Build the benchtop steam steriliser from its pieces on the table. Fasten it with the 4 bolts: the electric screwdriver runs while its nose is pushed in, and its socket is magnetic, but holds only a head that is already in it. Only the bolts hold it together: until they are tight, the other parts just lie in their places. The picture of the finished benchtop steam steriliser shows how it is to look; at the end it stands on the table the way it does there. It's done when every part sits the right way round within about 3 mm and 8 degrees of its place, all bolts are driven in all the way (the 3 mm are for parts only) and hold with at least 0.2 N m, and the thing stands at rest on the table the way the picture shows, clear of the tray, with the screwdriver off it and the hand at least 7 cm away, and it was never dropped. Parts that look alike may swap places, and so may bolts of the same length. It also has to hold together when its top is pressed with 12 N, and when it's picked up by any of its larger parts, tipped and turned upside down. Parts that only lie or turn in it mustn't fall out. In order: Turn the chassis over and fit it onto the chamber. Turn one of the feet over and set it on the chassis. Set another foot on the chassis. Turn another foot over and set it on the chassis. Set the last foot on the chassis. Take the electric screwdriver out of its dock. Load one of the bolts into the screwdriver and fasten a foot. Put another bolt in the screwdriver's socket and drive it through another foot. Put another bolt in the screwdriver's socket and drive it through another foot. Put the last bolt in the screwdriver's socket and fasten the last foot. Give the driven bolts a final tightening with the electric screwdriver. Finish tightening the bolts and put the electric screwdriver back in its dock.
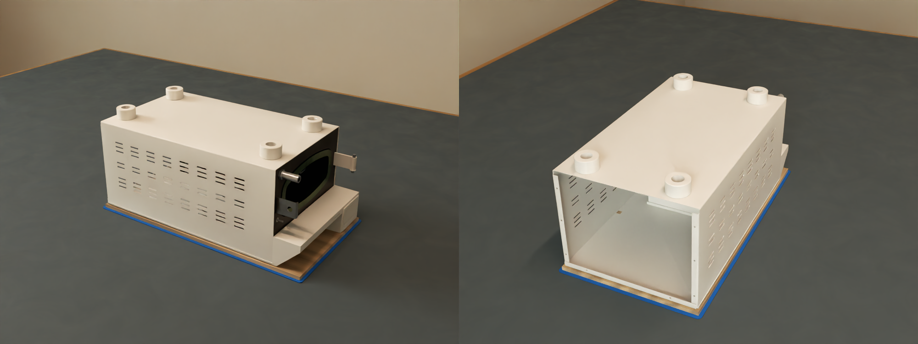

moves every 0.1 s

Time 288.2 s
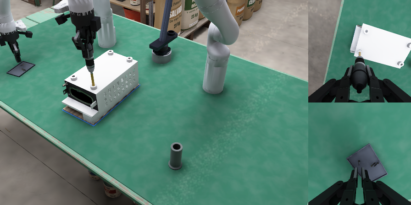C541 R331701557500600500555500417008e344580621 L439639469498600499529502596029e518556468

R500511500500494500500
R500511500500496500500
R499510500500498500500
R500509500
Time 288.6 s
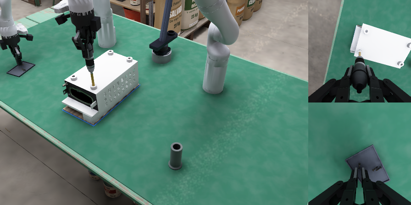C541 R331705557500600500560500420008e342583620 L439639469498600499529502596029e518556468

R500506500
R500505500
R500505500
hold
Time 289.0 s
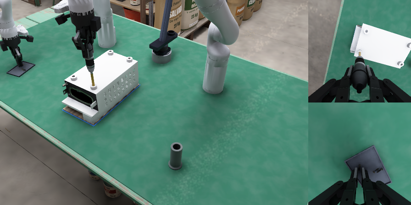C541 R331707557500600500560500420008e341584620 L439639469498600499529502596029e518556468

hold
hold
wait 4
Re508487486
hold
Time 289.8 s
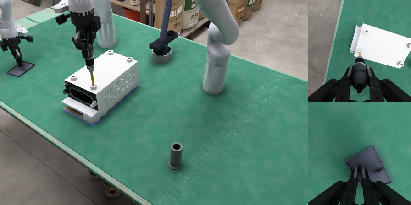C541 R331707557500600500561500420008e343581618 L439639469498600499529502596029e518556468

R500502500
R500499500
R500495500
R500490500
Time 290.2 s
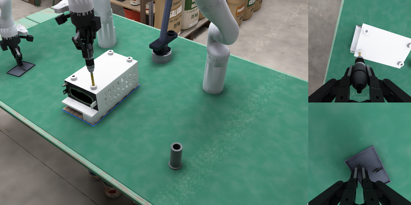C541 R331705557500600500561500420008e344579617 L439639469498600499529502596029e518556468

R499485500
R500484500
R501487500
R501492500
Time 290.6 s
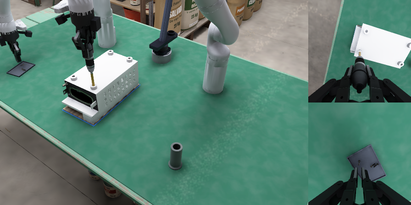C541 R331700557500600500560500420008e347576618 L439639469498600499529502596029e518556468

R500496500
R500498500
hold
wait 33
R500501500
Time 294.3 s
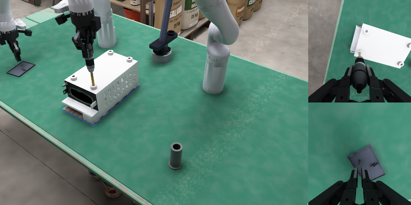C541 R331699557500600500560500420008e347575619 L439639469498600499529502596029e518556468

R500505500
R500509500
R500512500501501500500
R500512500
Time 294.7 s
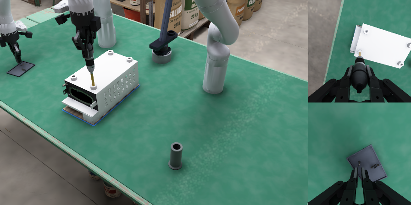C541 R331702557500600500560500420008e346577617 L439639469498600499529502596029e518556468

R500513500
R500511500
R500508500
R500505500
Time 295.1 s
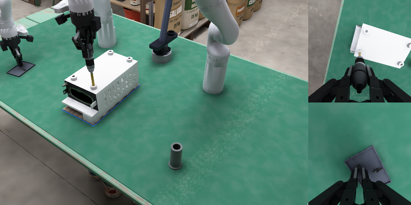C541 R331706557500600501560500420008e344579616 L439639469498600499529502596029e518556468

R500505500
R500506500
R500505500
R500504500
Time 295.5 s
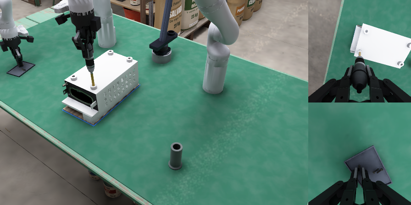C541 R331707557500600501560501420008e344579615 L439639469498600499529502596029e518556468

hold
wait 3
Re504494493
hold
R500503500499500499492
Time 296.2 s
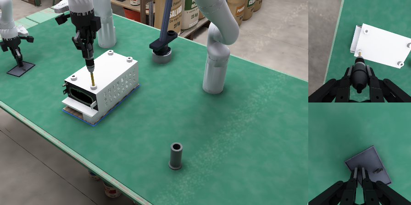C541 R331707557500600501560501420008e346577613 L439639469498600499529502596029e518556468

hold
hold
hold
hold
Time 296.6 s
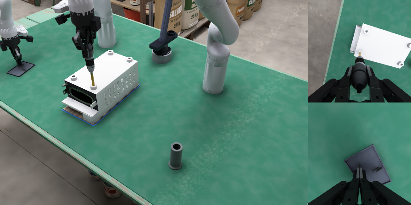C541 R331706556500600500560500420000e346577614 L439639469498600499529502596029e518556468

R501504501
R501502501
R502499501
R502494501
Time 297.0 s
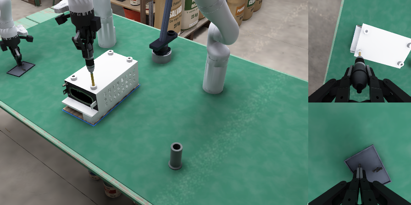C541 R331706557501600500560500420000e346577614 L439639469498600499529502596029e518556468

R500487501
R499483500
R500502500
hold
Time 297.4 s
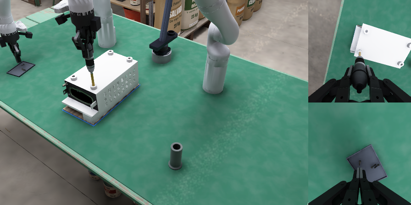C541 R331702557500600500559500420000e347575615 L439639469498600499529502596029e518556468

hold
hold
hold
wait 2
R500500500500500500514
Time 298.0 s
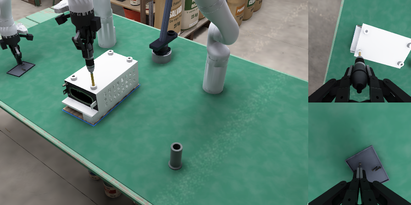C541 R332704557501600500560499420000e347576615 L439639469498600499529502596029e518556468

R500499500500500500509
R499498500
R498496500
R498495500
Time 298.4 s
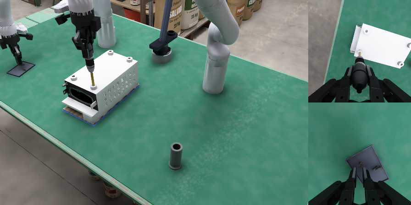C541 R331704557501600500560499420014e347576615 L439639469498600499529502596029e518556468

R499491500
R500489501
R500491500
R500495500
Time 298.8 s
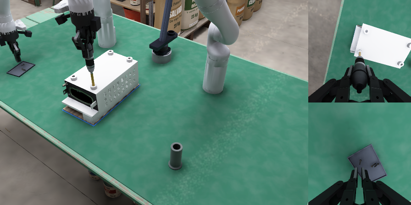C541 R331700557501600500560499420008e348574616 L439639469498600499529502596029e518556468

hold
hold
R500500500
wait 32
R501502500500502500500
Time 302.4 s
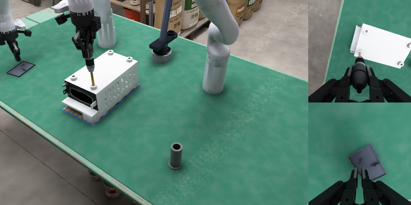C541 R331699557501600500560499420008e349573616 L439639469498600499529502596029e518556468

R501506501500506500500
R502509501500509500500
R502511501500511500500
R502512500500510500500
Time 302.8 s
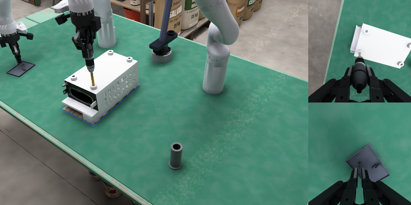C541 R332703557501600500548500412008e348574615 L439639469498600499529502596029e518556468

R500511501
R500509501
R500507500
R501506499
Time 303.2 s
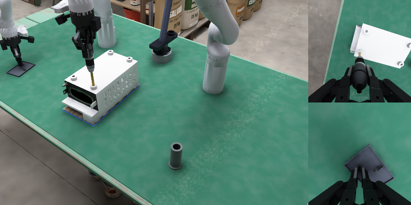C541 R332707557501600500546500411008e347575613 L439639469498600499529502596029e518556468

R500505500
R500505500
hold
hold
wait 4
